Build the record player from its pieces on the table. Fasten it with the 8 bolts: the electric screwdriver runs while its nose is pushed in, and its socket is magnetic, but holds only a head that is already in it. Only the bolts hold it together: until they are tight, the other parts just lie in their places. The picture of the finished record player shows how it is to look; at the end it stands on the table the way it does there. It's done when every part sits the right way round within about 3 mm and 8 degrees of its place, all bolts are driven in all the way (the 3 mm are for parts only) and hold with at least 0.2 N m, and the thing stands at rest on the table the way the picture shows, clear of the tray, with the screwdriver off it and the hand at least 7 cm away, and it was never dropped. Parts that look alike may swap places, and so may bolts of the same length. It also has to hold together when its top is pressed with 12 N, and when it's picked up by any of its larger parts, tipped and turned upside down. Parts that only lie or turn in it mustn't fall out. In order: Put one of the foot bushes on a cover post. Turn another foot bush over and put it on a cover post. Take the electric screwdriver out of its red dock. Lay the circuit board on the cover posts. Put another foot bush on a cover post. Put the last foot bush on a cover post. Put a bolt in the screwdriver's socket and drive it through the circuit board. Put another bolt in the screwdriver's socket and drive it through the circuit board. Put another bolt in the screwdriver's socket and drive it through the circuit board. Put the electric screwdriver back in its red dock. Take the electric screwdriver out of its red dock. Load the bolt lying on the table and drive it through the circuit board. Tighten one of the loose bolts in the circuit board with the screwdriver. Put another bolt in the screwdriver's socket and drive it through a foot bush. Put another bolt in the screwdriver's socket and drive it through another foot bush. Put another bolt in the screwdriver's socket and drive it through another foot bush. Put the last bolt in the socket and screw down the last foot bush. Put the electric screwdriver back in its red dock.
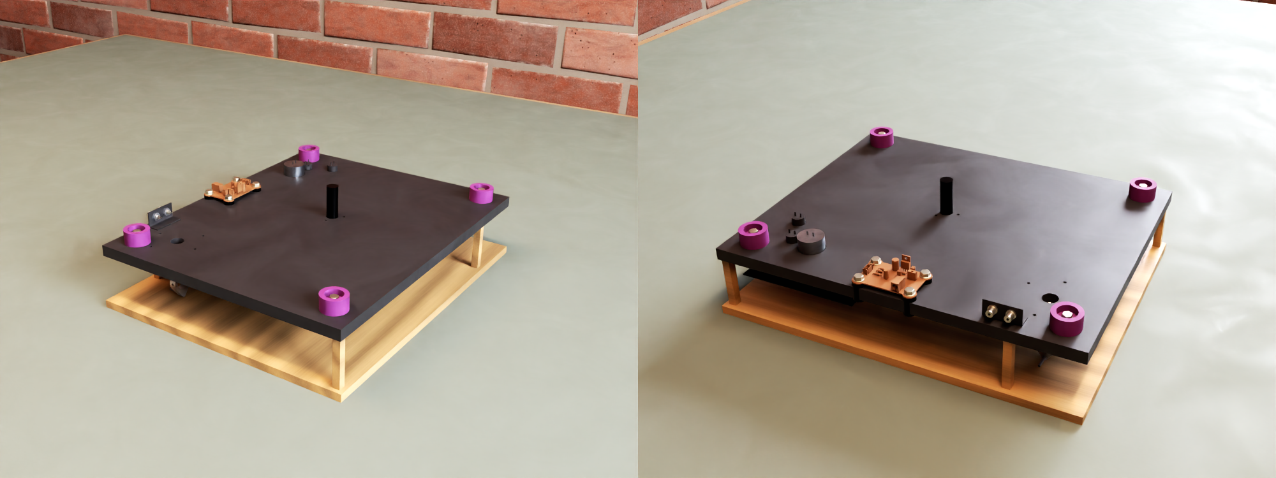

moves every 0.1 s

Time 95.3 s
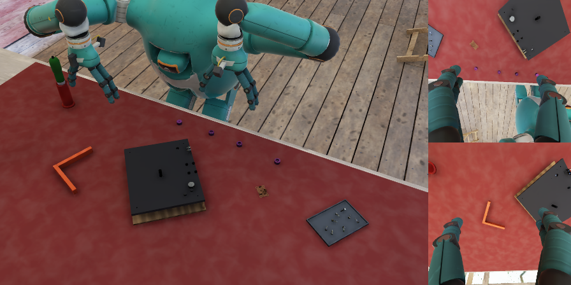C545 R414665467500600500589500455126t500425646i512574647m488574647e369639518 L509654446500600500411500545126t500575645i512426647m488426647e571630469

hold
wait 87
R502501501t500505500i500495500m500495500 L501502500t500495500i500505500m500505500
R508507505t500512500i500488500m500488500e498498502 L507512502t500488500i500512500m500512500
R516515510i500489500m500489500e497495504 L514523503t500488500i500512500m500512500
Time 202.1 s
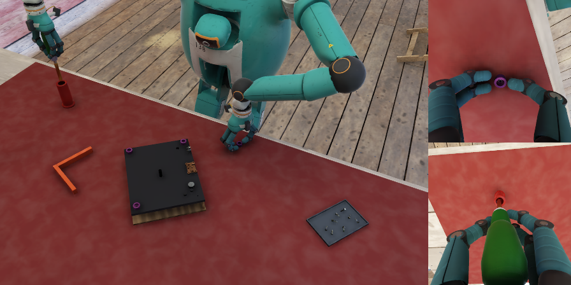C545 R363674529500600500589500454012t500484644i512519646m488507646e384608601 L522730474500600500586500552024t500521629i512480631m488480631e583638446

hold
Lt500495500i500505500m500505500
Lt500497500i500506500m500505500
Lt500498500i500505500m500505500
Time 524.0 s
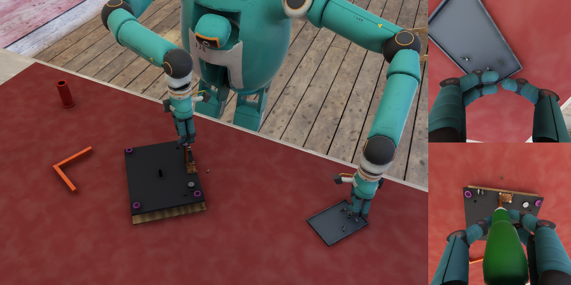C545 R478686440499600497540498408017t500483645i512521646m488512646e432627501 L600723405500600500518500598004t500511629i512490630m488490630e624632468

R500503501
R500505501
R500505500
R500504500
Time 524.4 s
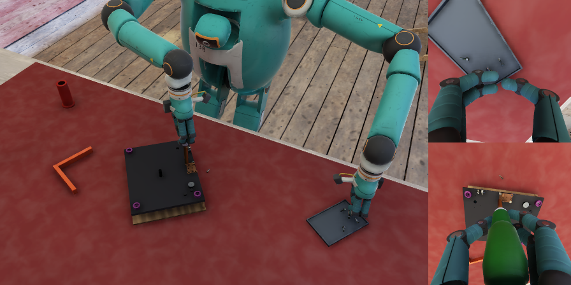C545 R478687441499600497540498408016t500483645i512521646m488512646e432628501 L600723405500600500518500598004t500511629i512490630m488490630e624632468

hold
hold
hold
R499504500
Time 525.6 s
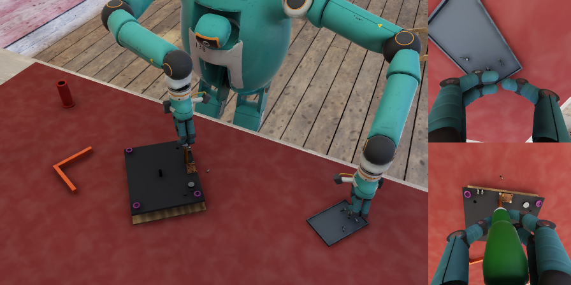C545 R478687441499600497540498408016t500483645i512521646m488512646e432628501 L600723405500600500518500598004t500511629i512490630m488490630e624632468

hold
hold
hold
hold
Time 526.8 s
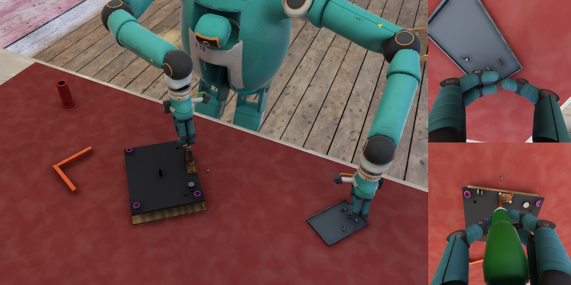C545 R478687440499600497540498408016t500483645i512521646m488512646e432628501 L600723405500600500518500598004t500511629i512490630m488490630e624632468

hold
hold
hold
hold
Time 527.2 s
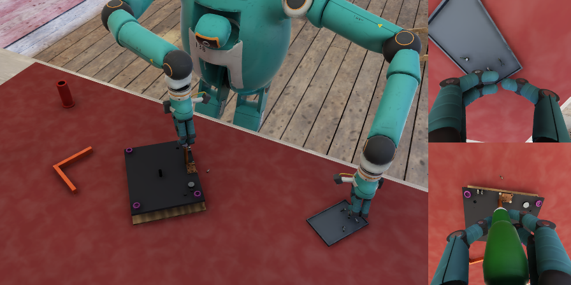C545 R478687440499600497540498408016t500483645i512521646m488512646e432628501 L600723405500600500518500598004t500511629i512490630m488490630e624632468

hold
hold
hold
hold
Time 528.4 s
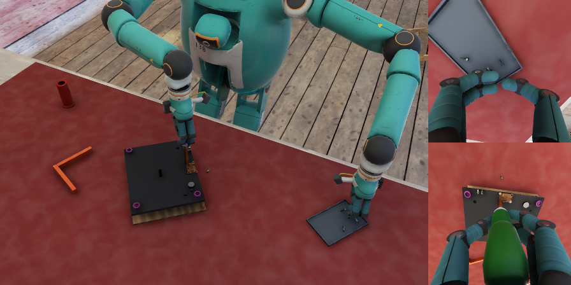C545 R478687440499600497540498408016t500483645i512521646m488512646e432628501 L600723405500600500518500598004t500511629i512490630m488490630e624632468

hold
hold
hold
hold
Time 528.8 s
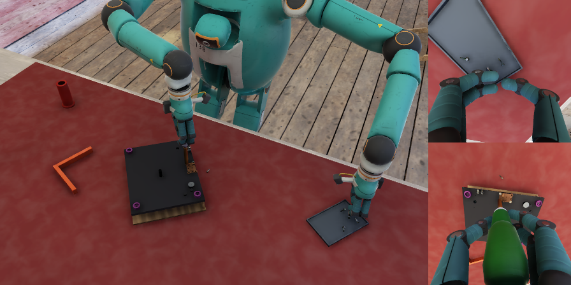C545 R478687440499600497540498408016t500483645i512521646m488512646e432628501 L600723405500600500518500598004t500511629i512490630m488490630e624632468

hold
hold
hold
hold
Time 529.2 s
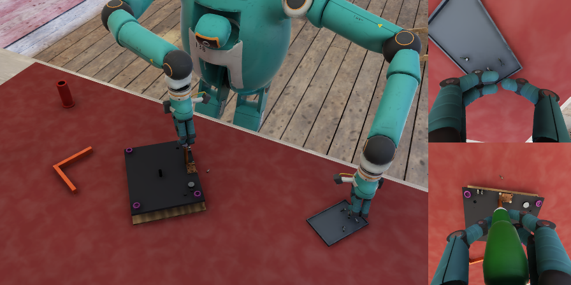C545 R478687440499600497540498408016t500483645i512521646m488512646e432628501 L600723405500600500518500598004t500511629i512490630m488490630e624632468

hold
hold
hold
hold
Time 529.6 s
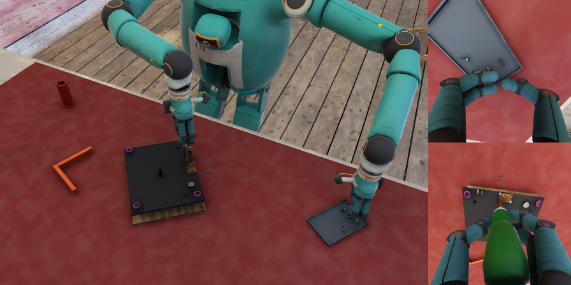C545 R478687440499600497540498408016t500483645i512521646m488512646e432628501 L600723405500600500518500598004t500511629i512490630m488490630e624632468

Rt500521491
hold
hold
hold
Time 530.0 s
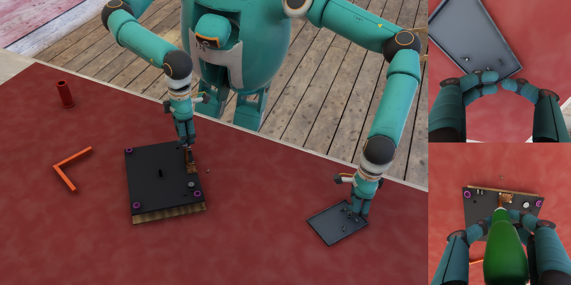C545 R478687441499600497540498408016t500483645i512521646m488512646e432628501 L600723405500600500518500598004t500511629i512490630m488490630e624632468

hold
hold
hold
hold
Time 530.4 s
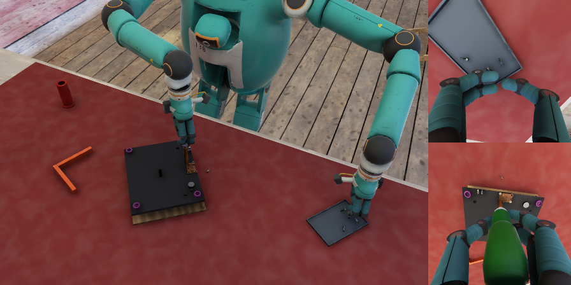C545 R478687441499600497540498408016t500483645i512521646m488512646e432628501 L600723405500600500518500598004t500511629i512490630m488490630e624632468

hold
hold
hold
hold
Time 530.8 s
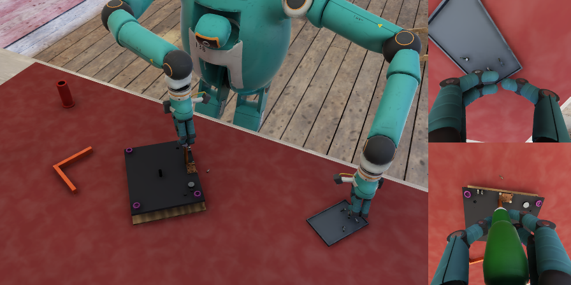C545 R478687440499600497540498408016t500483645i512521646m488512646e432628501 L600723405500600500518500598004t500511629i512490630m488490630e624632468

hold
hold
hold
hold
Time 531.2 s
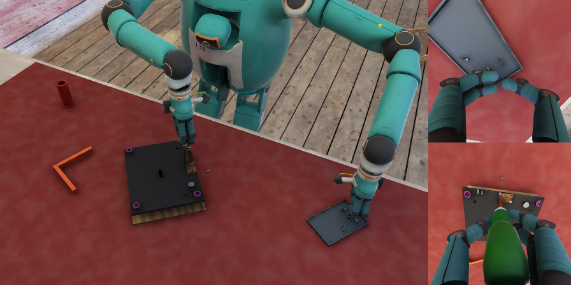C545 R478687440499600497540498408016t500483645i512521646m488512646e432628501 L600723405500600500518500598004t500511629i512490630m488490630e624632468

hold
hold
hold
hold
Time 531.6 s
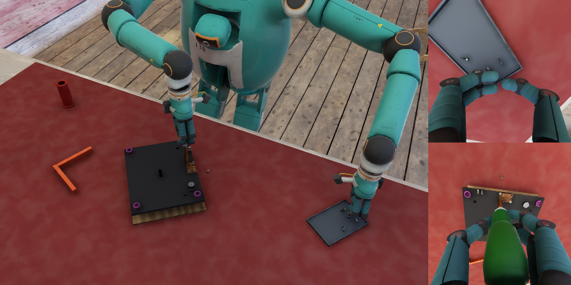C545 R478687440499600497540498408016t500483645i512521646m488512646e432628501 L600723405500600500518500598004t500511629i512490630m488490630e624632468

hold
hold
hold
hold
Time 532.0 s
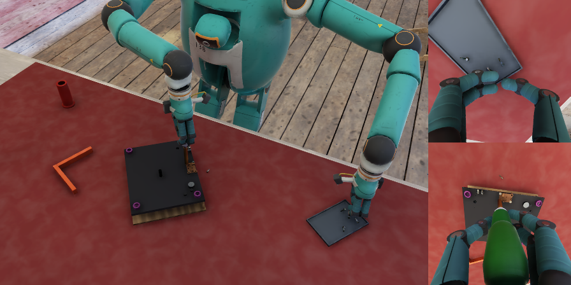C545 R478687441499600497540498408016t500483645i512521646m488512646e432628501 L600723405500600500518500598004t500511629i512490630m488490630e624632468

hold
hold
hold
hold
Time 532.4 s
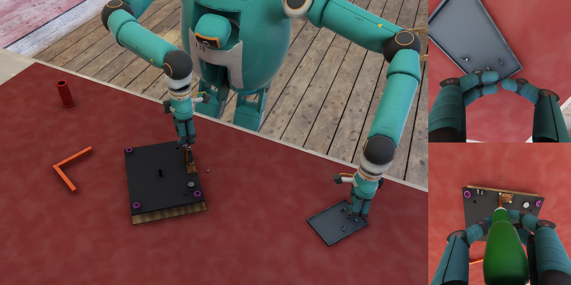C545 R478687441499600497540498408016t500483645i512521646m488512646e432628501 L600723405500600500518500598004t500511629i512490630m488490630e624632468

hold
hold
L498501500500501500500
R500505501 L491504501500504500500
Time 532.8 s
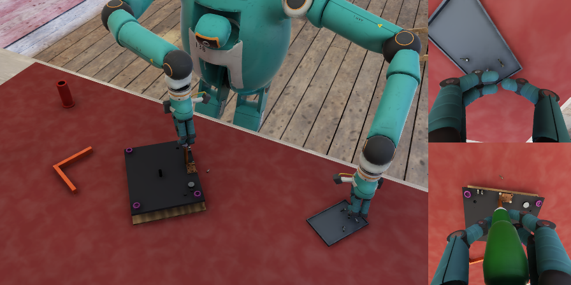C545 R478687441499600497540498408016t500483645i512521646m488512646e432628501 L599724405500600500519500598004t500511629i512490630m488490630e624633468

R500506501 L485507503500508500500
R500506501 L482508503500509500500
L483508503500508500500
L490508502500505500500
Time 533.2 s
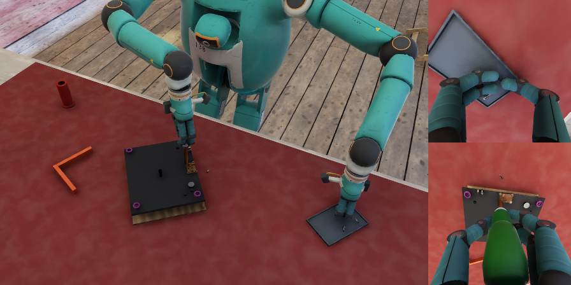C545 R478688441499600497540498408016t500483645i512521646m488512646e432628501 L592727406500600500531500595004t500511629i512490630m488490630e622635466

L497507500
R500505500 L499507499
L500505499
R500505501 L500503499
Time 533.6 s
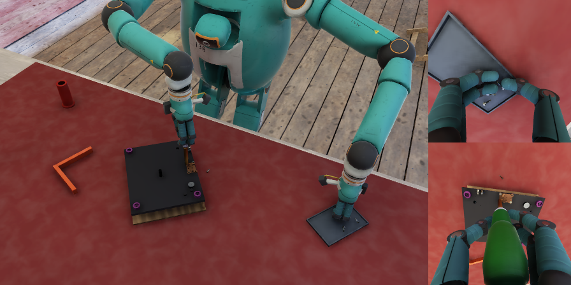C545 R478688441499600497540498408016t500483645i512521646m488512646e432629501 L592729406500600500531500595004t500511629i512490630m488490630e622637466

R500505501 L500501500
L500500500
Lt500495500i500505500m500505500
hold
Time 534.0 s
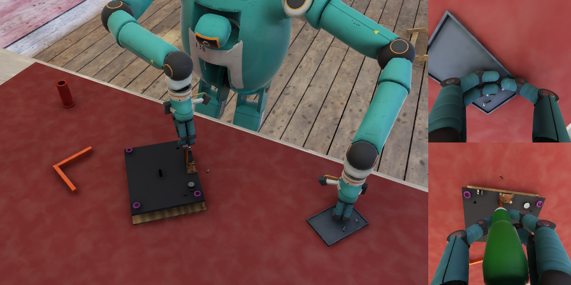C545 R478688441499600497540498408016t500483645i512521646m488512646e432629501 L591730406500600500531500595000t500509629i512492630m488492630e622637466

Li500505500
Lt500499499i500501499m500501499
R500505500 Lt500496498i500503498m500503498
Lt500493496i500505497m500505497
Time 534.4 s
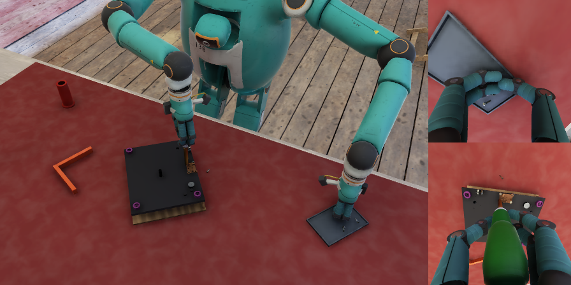C545 R478688441499600497540498408016t500483645i512521646m488512646e432629501 L591730406500600500531500595000t500506628i512496629m488495629e622637466

Rt500521490 Lt500493496i500506497m500506497
R500505500 Lt500496498i500503499m500504499
Lt500496497i500503498m500505498
Ri500476490 Lt500495497i500504498
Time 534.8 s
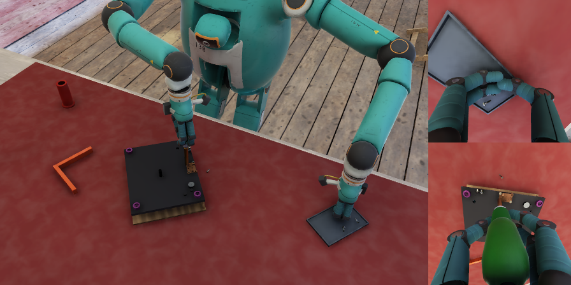C545 R477688440499600497541497409006t500489643i512518645m488507644e432629501 L591729406500600500531500595000t500505628i512497629m488496630e622637466

R501506501t500518492m500489494 Lt500494496m500506497
Rt500510496i500491499m500489495 Li500505498
R500501500
R500500500t500509496i500494500 L500500500
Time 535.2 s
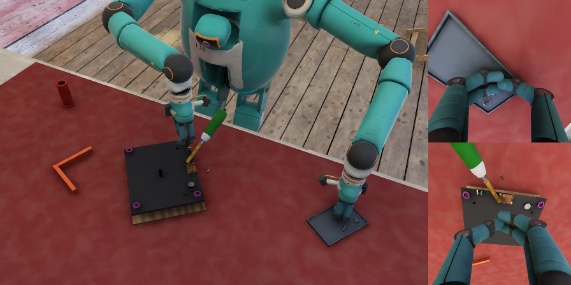C545 R478690441499600497540498409000t500499639i512505642m488504643e433630501 L592729406500600500531500595000t500505628i512498629m488496630e622637466

Rt500510495i500492498m500490496 Li500504498
Rm500489495 Lt500494497
Rt500511495i500491497
Ri500491496m500488495 Lt500495497i500503498m500505498
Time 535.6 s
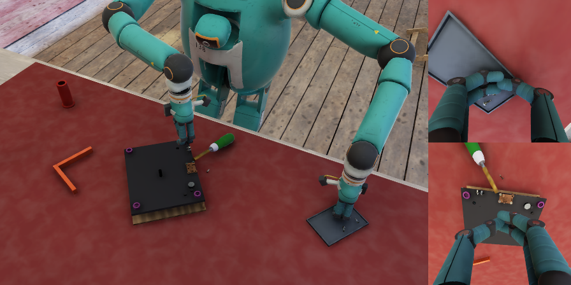C545 R478690441499600497540498408000t500500640i512504643m488503643e433629501 L591729406500600500531500595000t500505629i512498630m488496630e622637466

Rt500512494
Ri500490495m500487494 Lt500496497m500504498
Rt500512493i500490496 Li500502499
Rt500512493
hold
Rt500513493i500489495m500487494 Li500503498
hold
Rm500486493
Rt500513492i500489495 L500500501
L500499501
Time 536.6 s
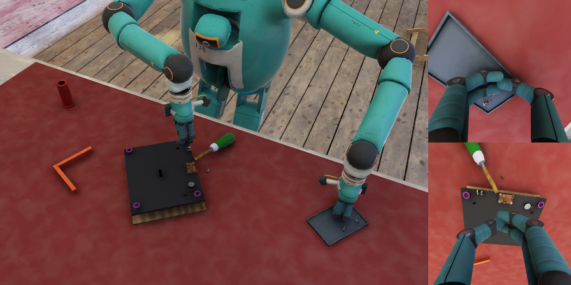C545 R478690441499600497540498408000t500500641i512504643m488502645e433629501 L591729406500600500531500595000t500505629i512497630m488496630e622637466

Rt500514492 L500496501
L500494501
Rm500486493 L500496500
Ri500488495 L500499500501500500500
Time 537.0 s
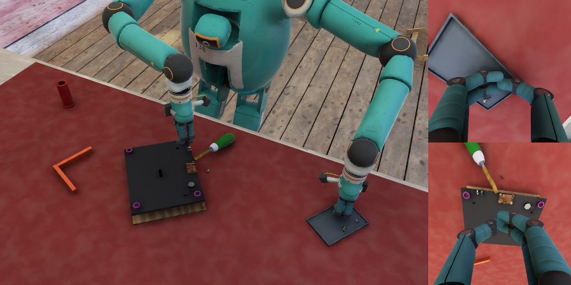C545 R478690441499600497540498408000t500501641i512504644m488503645e433629501 L592727407500600500531500595000t500505629i512497630m488496630e622636466

hold
Ri500488494m500485492
Ri500488494
Rt500514491
Ri500488494
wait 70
L500502500
L500503500
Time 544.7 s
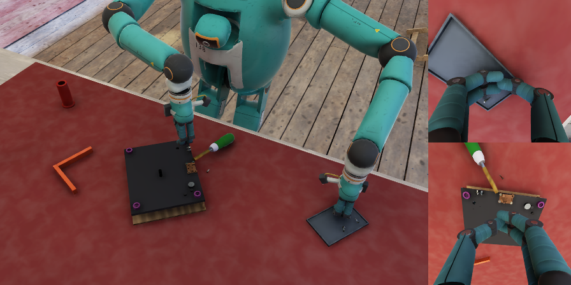C545 R478690441499600497540498408000t500500641i512504644m488502645e433630501 L591728407500600500531500595000t500505629i512497630m488496630e622636466

L500504499
L501504499
Lt500499498i500500499m500501499
Lt500504500i500495500m500496500
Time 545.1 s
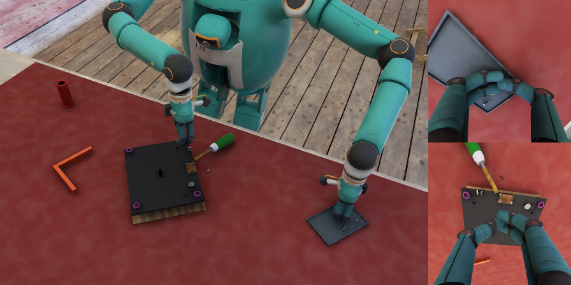C545 R478690441499600497540498408000t500500641i512504644m488502645e433630501 L592729406500600501531499595000t500505629i512497630m488496630e622637466

L500500500t500508501i500491501m500492501
Lt500508501m500492501
hold
Lt500502500
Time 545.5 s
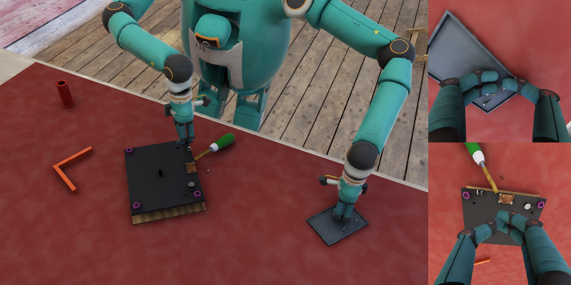C545 R478690441499600497540498408000t500500641i512504644m488502645e433630501 L592729406500600501531500595007t500513630i512489631m488489631e622637466

hold
L500499500
L500494500
L500489500
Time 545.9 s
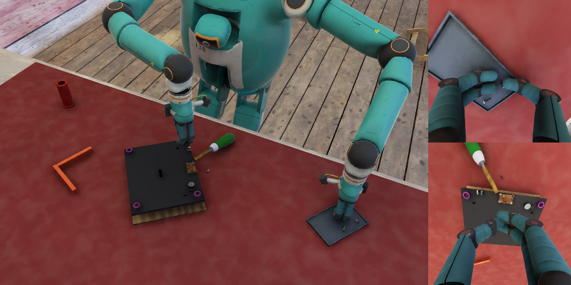C545 R478690441499600497540498408000t500500641i512504644m488502645e433630501 L592728406500600500531500595008t500513629i512488631m488488631e622636466

L499487500
L499488500
L500493500
hold
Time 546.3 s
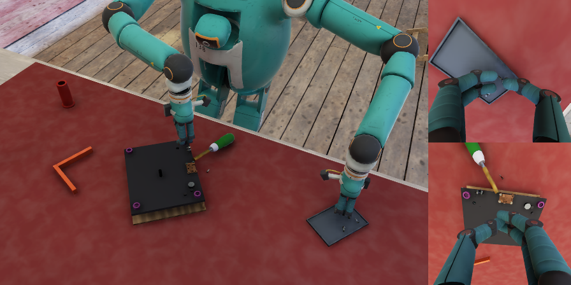C545 R478690441499600497540498408000t500500641i512504644m488502645e433629501 L591724406500600501531500595008t500513629i512488631m488488631e623634466

L500500500
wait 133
R500497500t500510494i500492496m500489495
R500491500t500492501i500508501m500507500
R504488505499498501500t500473504i500520502m500521501
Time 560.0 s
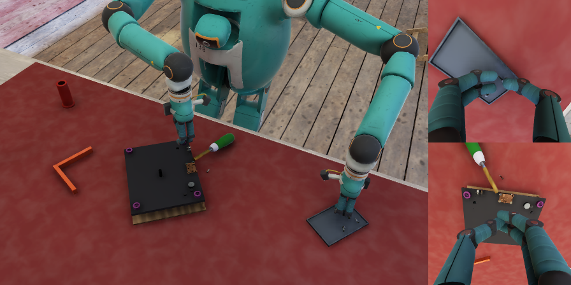C545 R478688441499600497540498408000t500499642i512505644m488503645e432629501 L591724406500600501531499595008t500513629i512488631m488488631e623634466

R512491513497495503500t500467504i500526503m500527502
R521500522495493505500t500471503i500524502m500523502
R529511529494491506500i500517501m500518501
R533518534494489507500t500493500i500509500m500510500
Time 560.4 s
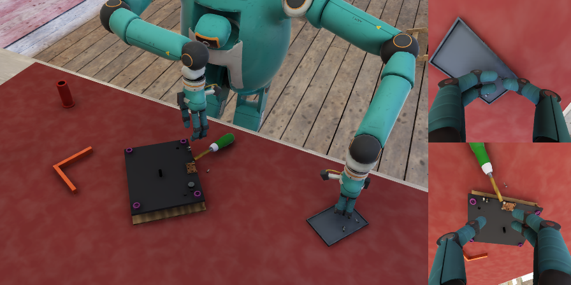C545 R486688449493599490550495413048t500466646i512531647m488530647e432628501 L591723406500600501531500595008t500513629i512488631m488488631e623634466

R533520536494488508500
R533520537495489509500e520503494
R533520536495489509500
R534520535495489509500
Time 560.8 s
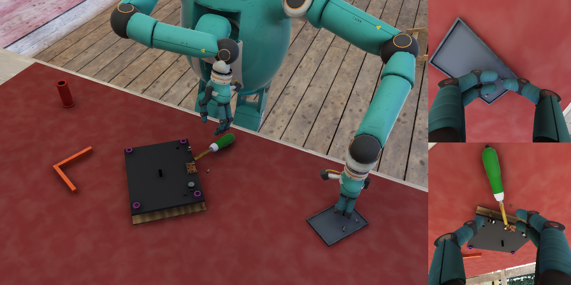C545 R501697465482596479565495424055t500463646i512536647m488536647e440630499 L591723406500600501531500595008t500513629i512488631m488488631e623634466

R534520535495489509500
R528521530496491508500
R519523521497493506500
R509522511499496504500
